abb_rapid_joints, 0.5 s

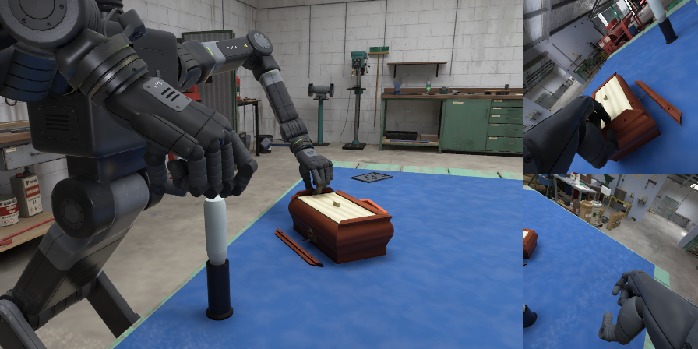R joints 55 91 -48 123 91 -54 27, 389 -327 275, -4 25 -97, 98 18 0, 20, tips 17 23 107, 17 72 107, 6 44 74, -10 40 66, -22 39 59. L joints -44 109 -6 113 52 18 17, 364 331 88, 23 -17 -96, -63 73 -28, 0, tips 18 -38 105, 19 -53 107, 7 -45 63, -10 -43 56, -22 -42 52. Torso joints 311. Base. Camera 593 -684 401, -35 91 -24, 93 35 -1
T_ROB_R: MoveAbsJ [55.2,91.5,-48.5,122.7,91.4,-54.3,27.1], vmax, fine, tool0;
T_ROB_R: g_MoveTo 20.0;
T_ROB_R: Set_thumb [16.6,22.6,106.7];
T_ROB_R: Set_index [16.8,71.6,107.3];
T_ROB_R: Set_middle [6.5,43.7,74.4];
T_ROB_R: Set_ring [-9.5,39.8,65.7];
T_ROB_R: Set_little [-21.6,39.0,59.4];
T_ROB_L: MoveAbsJ [-43.7,108.9,-5.7,112.8,51.9,18.2,17.2], vmax, fine, tool0;
T_ROB_L: g_MoveTo 0.0;
T_ROB_L: Set_thumb [18.4,-37.7,105.3];
T_ROB_L: Set_index [19.3,-53.1,107.5];
T_ROB_L: Set_middle [6.7,-45.0,63.4];
T_ROB_L: Set_ring [-9.7,-43.1,56.2];
T_ROB_L: Set_little [-21.6,-41.6,51.8];
Set_torso [311.2];
Set_base [0.0,0.0,0.0];

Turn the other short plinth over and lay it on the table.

T_ROB_R: Set_thumb [16.5,22.6,106.7];
T_ROB_R: Set_index [16.8,70.7,107.2];
T_ROB_R: Set_middle [6.5,43.7,73.7];
T_ROB_R: Set_ring [-9.6,40.5,65.3];
T_ROB_R: Set_little [-21.4,38.7,58.8];
T_ROB_L: MoveAbsJ [-39.5,109.8,-9.7,113.7,51.8,18.7,18.0], vmax, fine, tool0;
T_ROB_L: Set_thumb [19.4,-40.7,104.2];
T_ROB_L: Set_index [20.0,-50.5,105.9];
T_ROB_L: Set_middle [6.7,-44.2,63.6];
T_ROB_L: Set_ring [-9.8,-43.1,56.2];
T_ROB_L: Set_little [-21.1,-40.8,52.4];
Set_base [0.0,-0.1,0.0];
